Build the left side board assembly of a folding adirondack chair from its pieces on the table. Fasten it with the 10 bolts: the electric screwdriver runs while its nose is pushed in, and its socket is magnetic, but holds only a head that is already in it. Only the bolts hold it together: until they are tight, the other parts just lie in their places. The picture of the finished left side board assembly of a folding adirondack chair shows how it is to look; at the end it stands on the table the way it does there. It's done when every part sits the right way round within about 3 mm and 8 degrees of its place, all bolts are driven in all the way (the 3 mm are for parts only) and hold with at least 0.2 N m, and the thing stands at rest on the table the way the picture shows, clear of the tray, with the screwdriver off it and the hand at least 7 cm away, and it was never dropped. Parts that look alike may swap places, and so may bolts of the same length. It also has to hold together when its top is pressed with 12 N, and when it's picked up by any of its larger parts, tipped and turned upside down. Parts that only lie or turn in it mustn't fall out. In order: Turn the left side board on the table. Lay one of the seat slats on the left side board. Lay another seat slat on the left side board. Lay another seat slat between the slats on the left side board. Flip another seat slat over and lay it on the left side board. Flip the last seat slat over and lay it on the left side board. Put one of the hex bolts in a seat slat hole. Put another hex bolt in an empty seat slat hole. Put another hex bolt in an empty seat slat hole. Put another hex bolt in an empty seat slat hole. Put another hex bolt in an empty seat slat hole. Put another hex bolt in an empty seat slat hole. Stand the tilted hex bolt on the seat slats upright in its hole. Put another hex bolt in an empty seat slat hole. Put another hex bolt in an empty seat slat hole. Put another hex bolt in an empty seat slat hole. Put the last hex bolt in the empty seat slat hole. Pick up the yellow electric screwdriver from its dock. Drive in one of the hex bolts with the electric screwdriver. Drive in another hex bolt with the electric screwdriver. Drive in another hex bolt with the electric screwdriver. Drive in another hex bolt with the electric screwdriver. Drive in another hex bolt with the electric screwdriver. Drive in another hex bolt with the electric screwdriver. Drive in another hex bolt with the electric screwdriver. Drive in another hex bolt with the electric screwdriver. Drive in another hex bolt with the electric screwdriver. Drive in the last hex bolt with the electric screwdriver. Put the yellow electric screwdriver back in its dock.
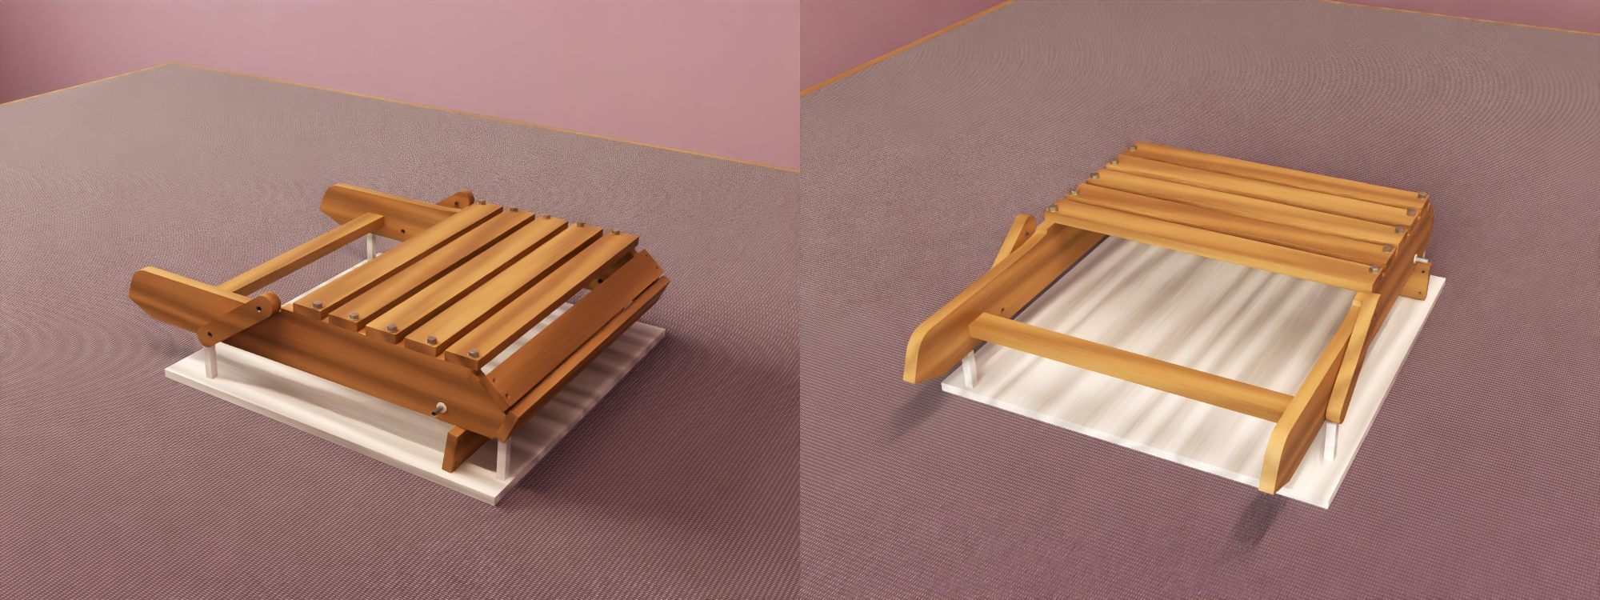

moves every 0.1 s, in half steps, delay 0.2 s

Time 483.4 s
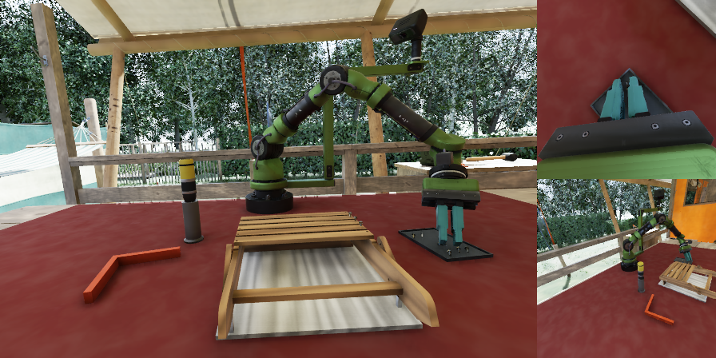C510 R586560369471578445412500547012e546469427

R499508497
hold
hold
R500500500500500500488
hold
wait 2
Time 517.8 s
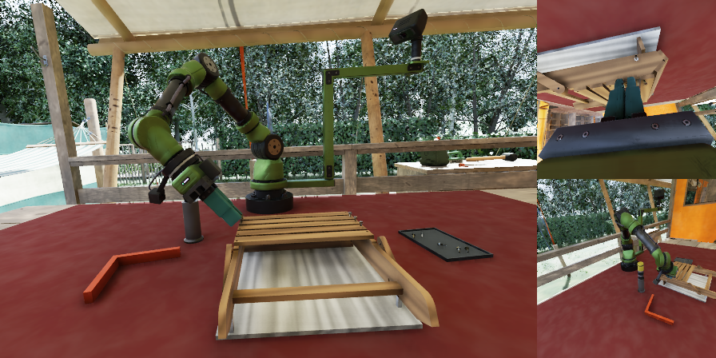C510 R483544371565576503497499600006e455458433

hold
hold
hold
hold
hold
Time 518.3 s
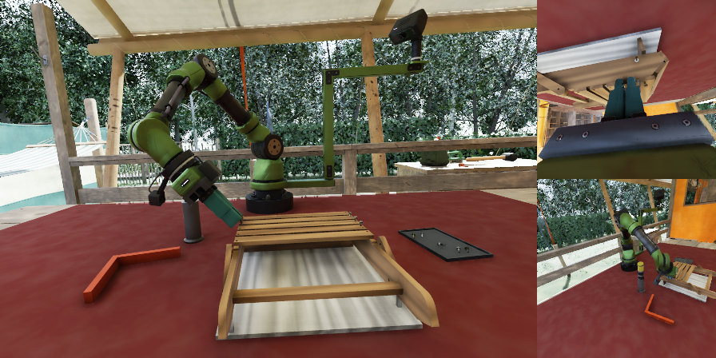C510 R483545370566575503496500600006e454458433

hold
hold
hold
hold
hold
hold
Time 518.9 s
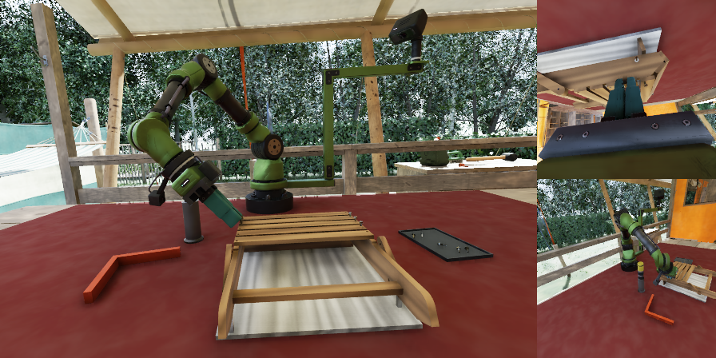C510 R483545370566575503496500600006e454458433

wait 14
R500506500
R500504500
R500502500
hold
R502502501
R503502499
hold
hold
R502502501
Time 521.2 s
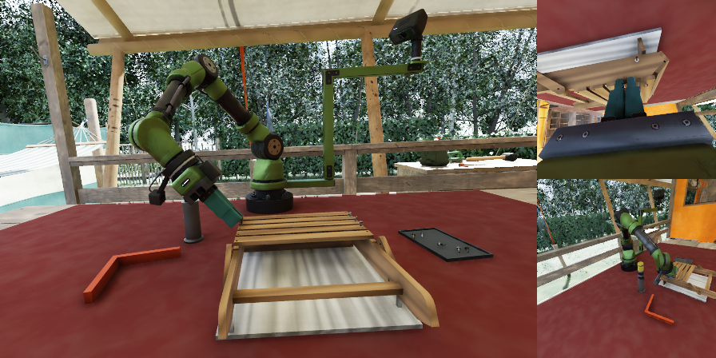C510 R483545370565576502497500600006e455458433

R502504501
R502506501
hold
hold
hold
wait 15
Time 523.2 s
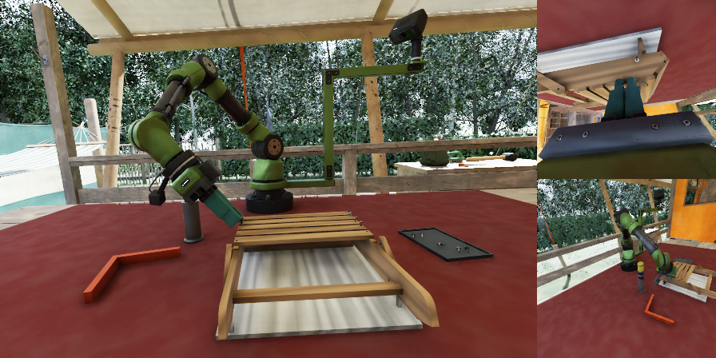C510 R483545370565576502497500600006e454458433

hold
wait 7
R502504501
R502502501
hold
R504502501
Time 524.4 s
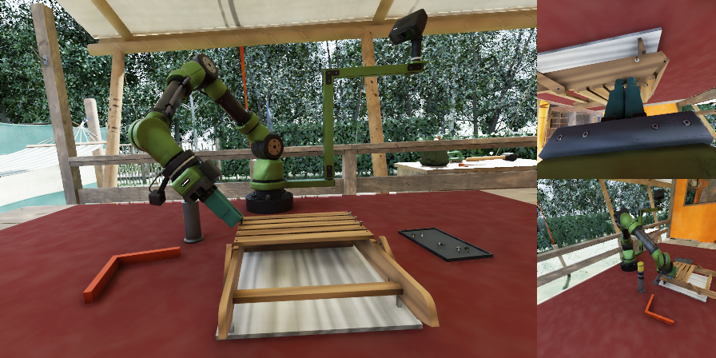C510 R483545370565576502497500600006e455458433

R501502503
hold
R499502502
hold
R498502499
hold
R499502497
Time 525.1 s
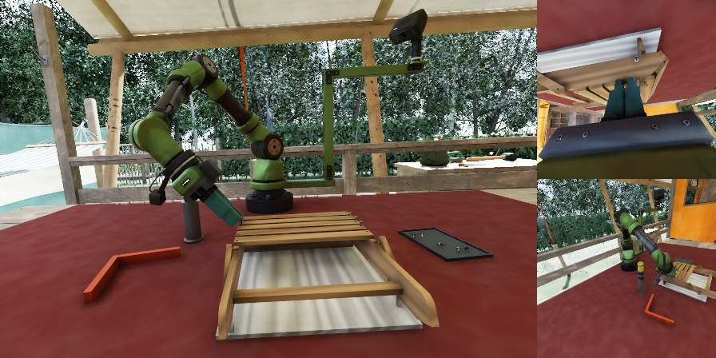C510 R483545371565576502497500600006e455458433

hold
R501502498
hold
R503502499
hold
hold
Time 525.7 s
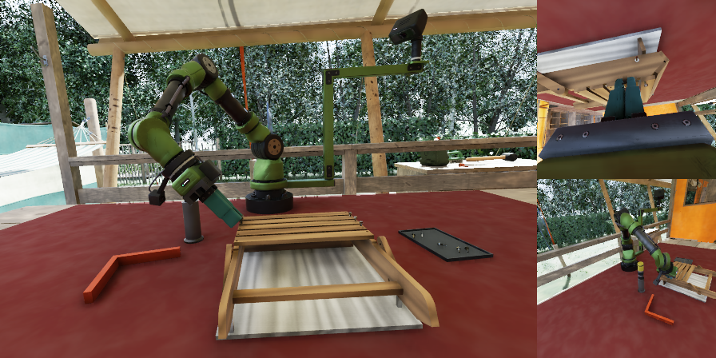C510 R483545370565576503496500600006e455458433

R502502501
hold
R500502500
R500504500
R501506498
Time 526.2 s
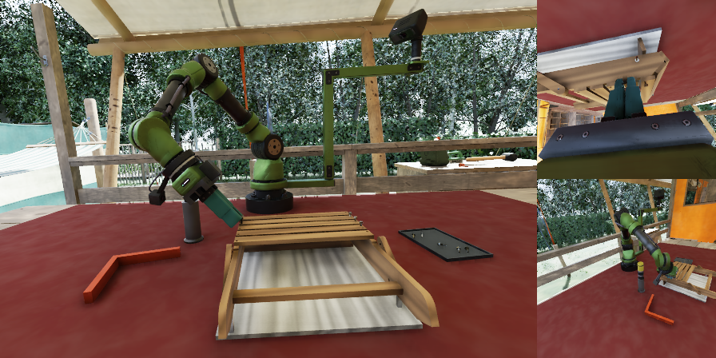C510 R483545370565576502497500600006e455458433

hold
hold
hold
hold
hold
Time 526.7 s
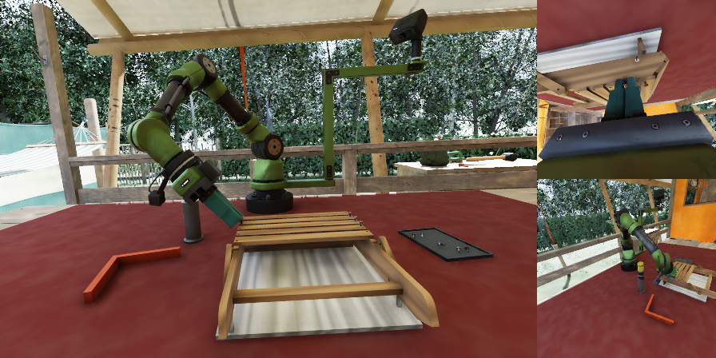C510 R483545370565576503496499600006e454458433

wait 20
R500504500
R500502500
R497502501
R497502503
hold
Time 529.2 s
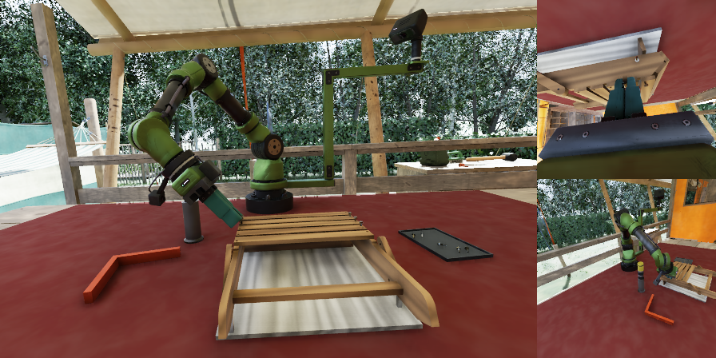C510 R483545370565576502496500600006e454458433

R498500499
hold
hold
R499502497
hold
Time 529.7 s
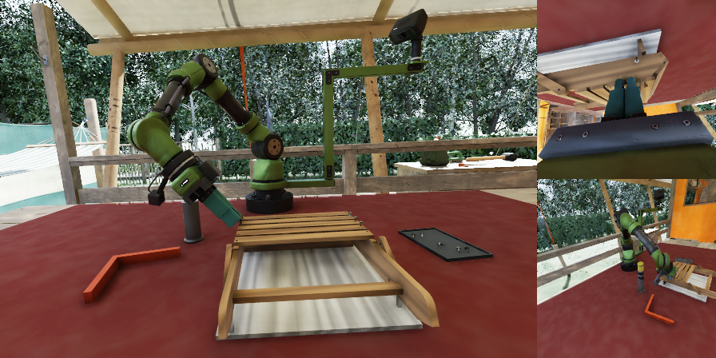C510 R482545370565576502497500600006e454458433

R501500496
hold
hold
R503500497500502500500
hold
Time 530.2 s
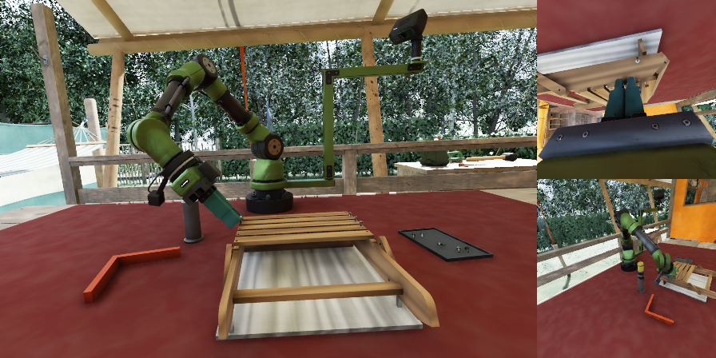C510 R483545370565576503496500600006e454458433

R504500499
hold
R506500500
R506498502
hold
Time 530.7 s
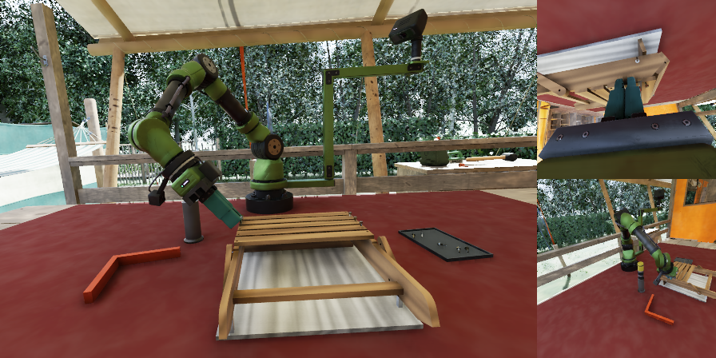C510 R483545370565576502497499600006e455458433

hold
R503500503
hold
R503500505
R501500504
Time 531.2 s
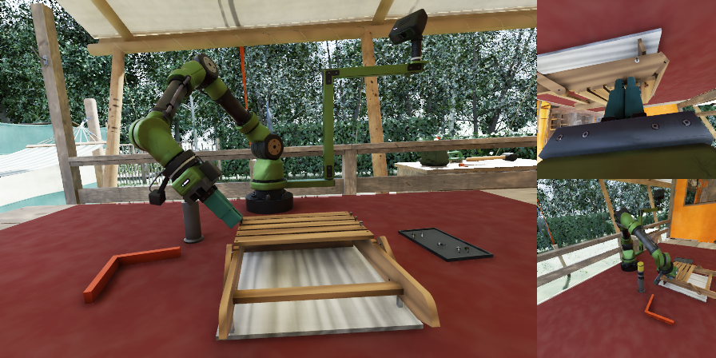C510 R483545370564576502497500600006e455458433

hold
R499500502
hold
R500500500
R503500499
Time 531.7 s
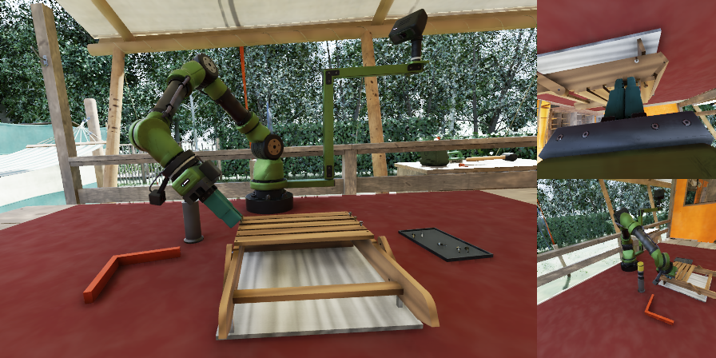C510 R483545371565576502497500600006e455458434

R503502499
R501504498
hold
hold
hold
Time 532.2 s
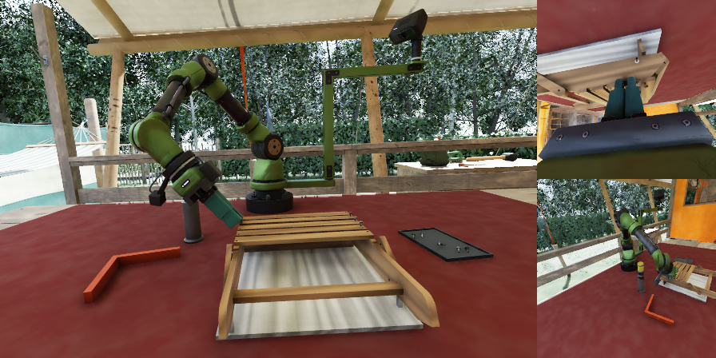C510 R483545370565576502497499600006e454458433

hold
hold
hold
hold
hold
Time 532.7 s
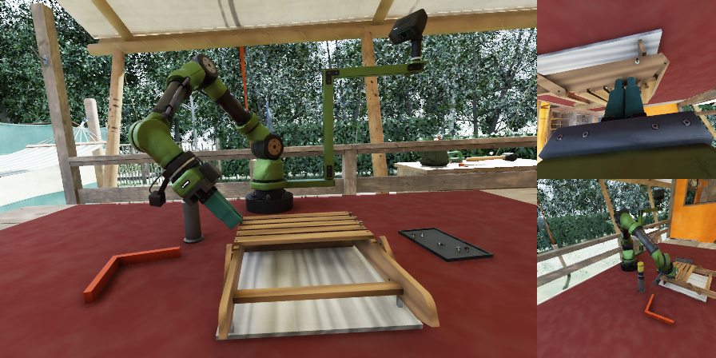C510 R483546370565576502497499600006e454458433

hold
hold
hold
hold
hold
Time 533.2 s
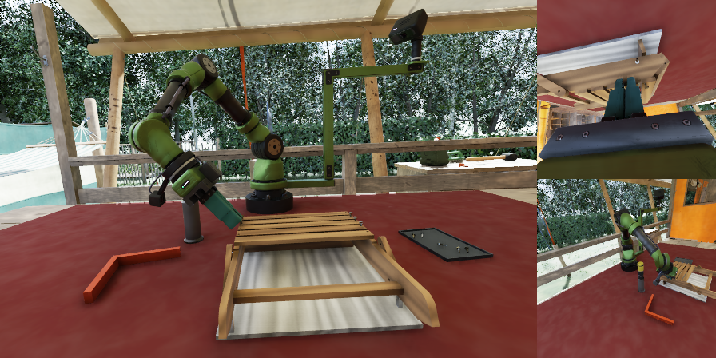C510 R483546370565576502497499600006e454458433

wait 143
R500502500
R500504500500500500514
R500502500500500500507
hold
R500500500
hold
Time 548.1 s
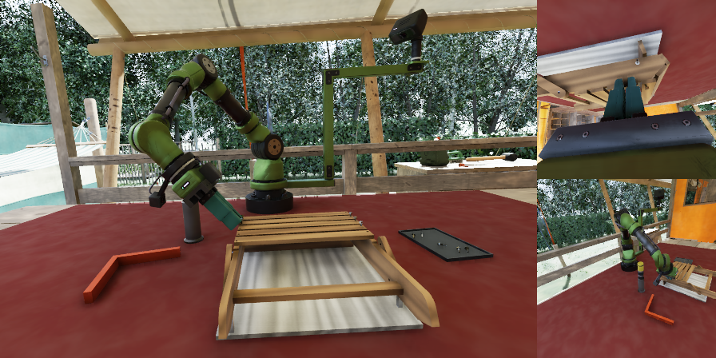C510 R483546370565576502497499600014e454458433

hold
hold
R500496500
R502488501
R508480501499494502500
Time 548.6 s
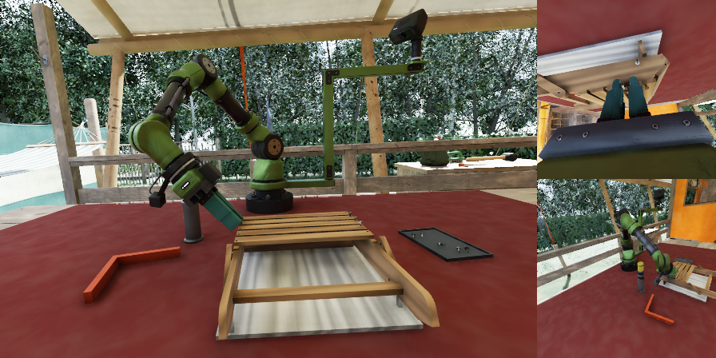C510 R483546370565576502497500600013e454458433

R520476502500484506500
R539478504498468514500
R559482506493454521500
R575490510489442526500
R585498511488434530500
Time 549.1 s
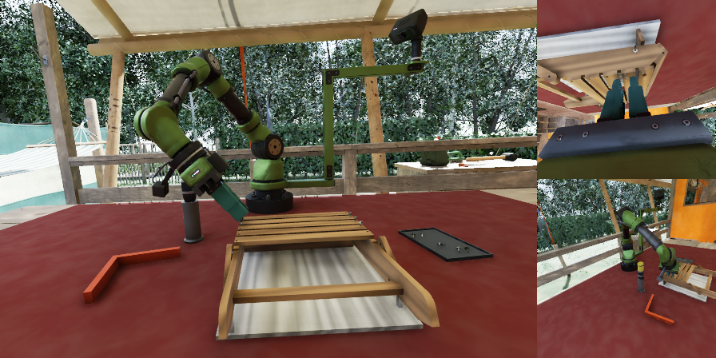C510 R486542371562578507489500599013e459456432

R589502512484430529500
R591502511479430525500
R589500510476430524500
R589500510472430520500
R590502508470430515500
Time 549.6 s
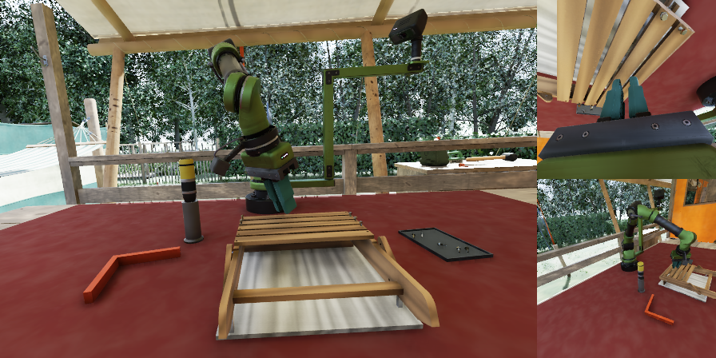C510 R510540373526593524430501572013e475451426

R591502511469430511500
R591500511468430507500
R589502510468430502500
R589508510465430497500
R591516511466430493500
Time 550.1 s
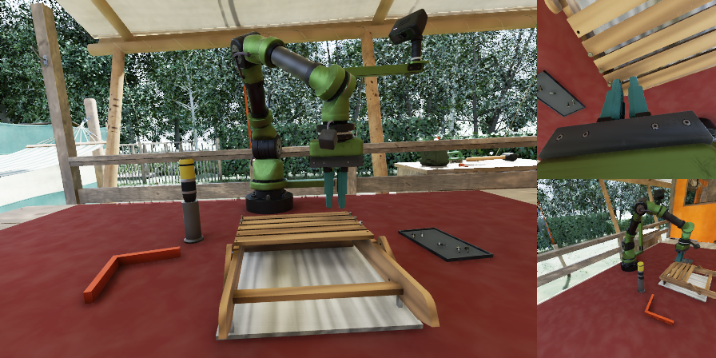C510 R535541376501600505401500512013e490447427

R591524511468430490500
R592534509470430484500
R592540509473430481500
R591544511476430477500
R582540512480436477500
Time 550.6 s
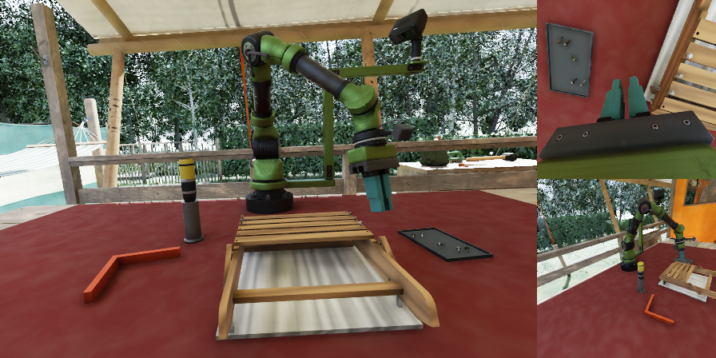C510 R560546378514596477415500447013e496447426

R571534508484446478500
R551526506488462484500
R529516501495476490500
R513508498498488493500
hold
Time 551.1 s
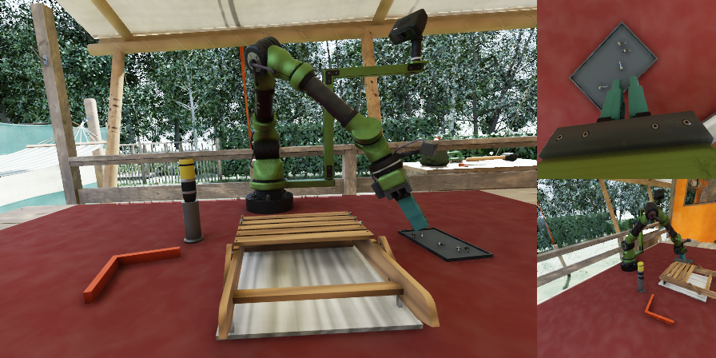C510 R580556381544587477455499411013e499456416

hold
hold
hold
hold
hold
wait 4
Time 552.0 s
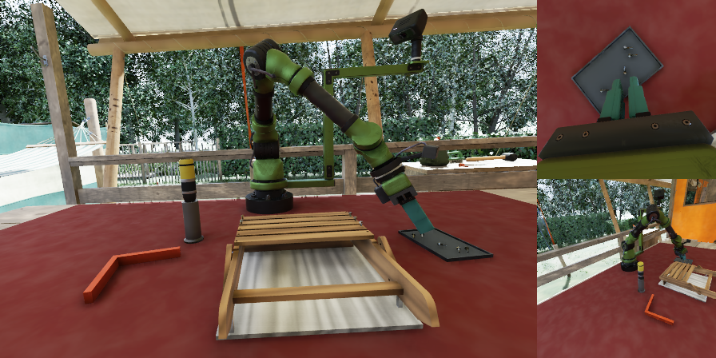C510 R582557381548585479460500408013e498458414

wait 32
R504502499499500497500
R511506497497498495500
R521510492497498491500
R529514488494500487500
R528516490494498487500
R525514493495498488500e584484538
R517514493e568492530
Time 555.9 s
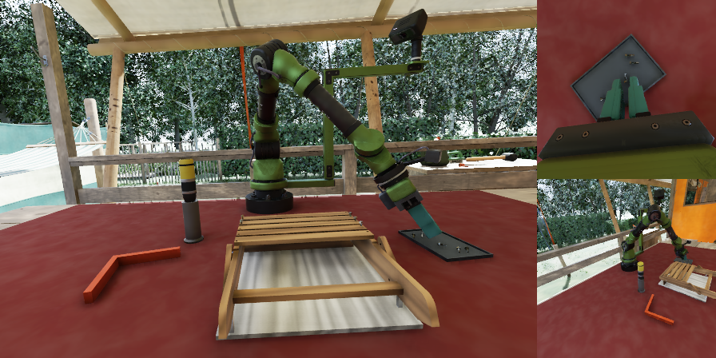C510 R586559379554581476460500408013e505457415

R510508495497500495500
R501508496
R501506498
hold
hold
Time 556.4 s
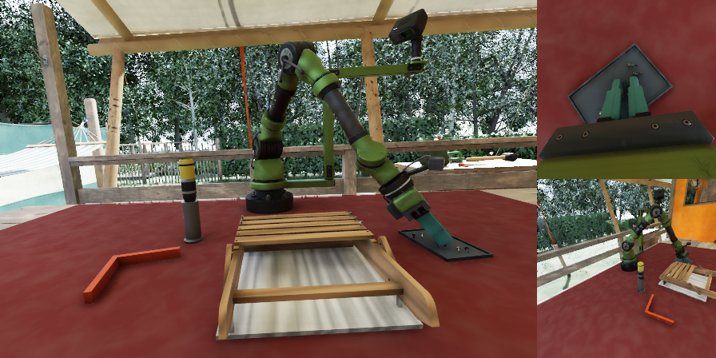C510 R590562378559577475461500408013e520456421

hold
R500500500500500500487
hold
hold
hold
hold
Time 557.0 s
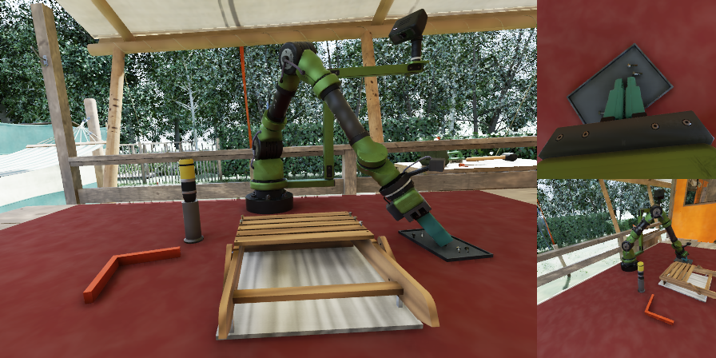C510 R591563378559577475461500408006e520456420

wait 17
R498498499
R496492499499502502500
R490484499503508505500
R479474500506516508500
R462466494508530513500
R443462488511544518500
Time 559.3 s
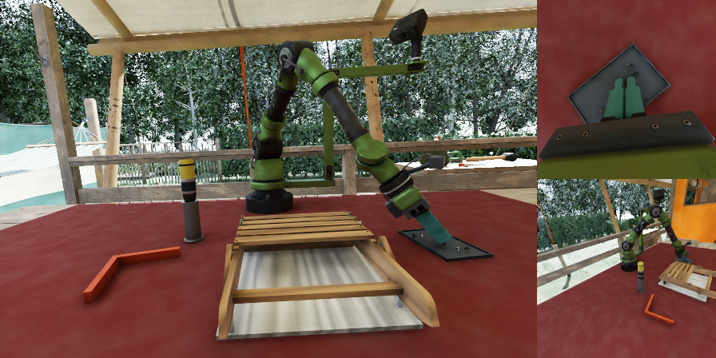C510 R589561378557578474459500409006e518455421

R431462486516552522500
R423464490522556522500
R421466489525560521500
R420466487525560519500
R420466487529560516500
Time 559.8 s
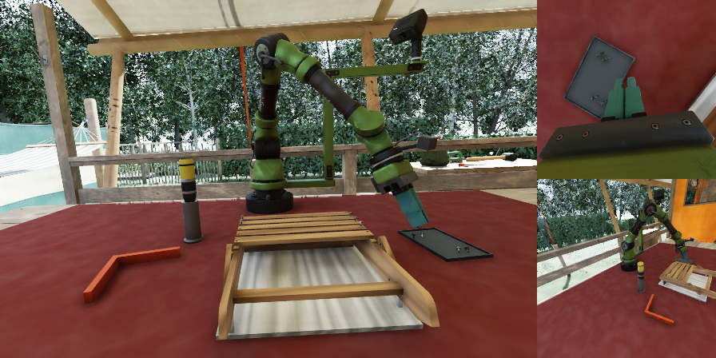C510 R576552375534588467430500429006e504450423

R420468489532560512500
R418472486531562508500
R416476485532562506500
R414482485533560502500
R414492485532560498500
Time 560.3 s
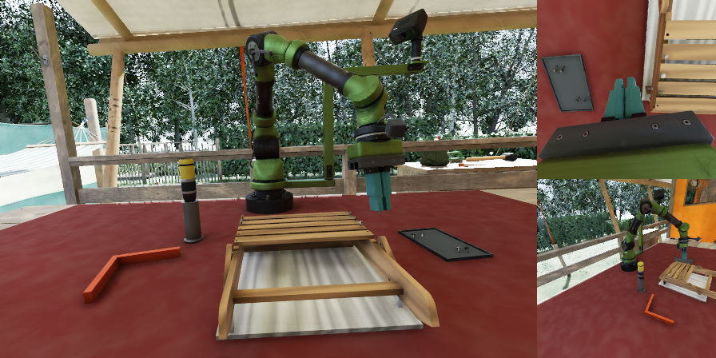C510 R551542372504599483401501484006e499447427

R416500487531560495500
R416502487530560491500
R416502487527560488500
R415500489526560485500
R413500489525558481500
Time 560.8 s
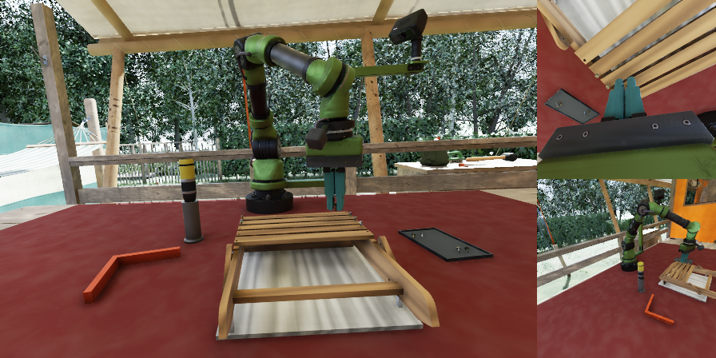C510 R528540368506599512409501541006e490450423

R414502487522558478500
R415502489521560475500
R415502489517560474500
R416504492513558473500
R420504493511556474500
